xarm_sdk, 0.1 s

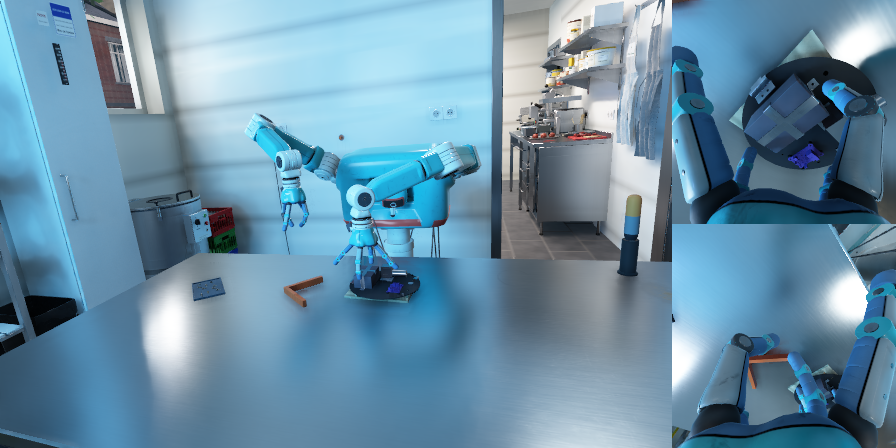R 419 -271 170, -1 0 -100, 0 100 0, 18, tips 0 -16 123, 96 0 109, 0 16 124, -92 0 112. L 538 -6 63, -1 -1 -100, -100 5 1, 106, tips 0 60 123, 96 0 109, 0 -59 123, -92 0 112. Base. Camera 1599 291 483, -91 -32 -24, -31 95 -9
right.set_servo_cartesian([419.2, -270.5, 169.7, -179.7, -0.3, 179.9])
right.set_gripper_position(121)
right.move_thumb(0.0, -15.8, 123.1)
right.move_index(95.8, 0.0, 108.6)
right.move_middle(0.0, 15.6, 123.5)
right.move_ring(-92.1, 0.0, 112.1)
left.set_servo_cartesian([537.9, -5.7, 63.3, 179.4, -0.5, -92.9])
left.set_gripper_position(711)
left.move_thumb(0.0, 59.6, 123.2)
left.move_index(95.6, 0.0, 108.9)
left.move_middle(0.0, -59.4, 123.4)
left.move_ring(-91.9, 0.0, 112.3)
base.move(0.0, 0.0, 0.0)

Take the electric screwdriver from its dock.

right.set_gripper_position(122)
right.move_thumb(0.0, -15.7, 123.1)
right.move_index(95.9, 0.0, 108.6)
right.move_middle(0.0, 15.4, 123.5)
right.move_ring(-96.0, 0.0, 108.2)
left.set_servo_cartesian([538.6, -4.1, 84.3, 179.3, -0.5, -92.9])
left.set_gripper_position(714)
left.move_thumb(0.0, 59.3, 123.8)
left.move_index(95.9, 0.0, 108.7)
left.move_middle(0.0, -59.8, 123.2)
left.move_ring(-95.8, 0.0, 108.5)
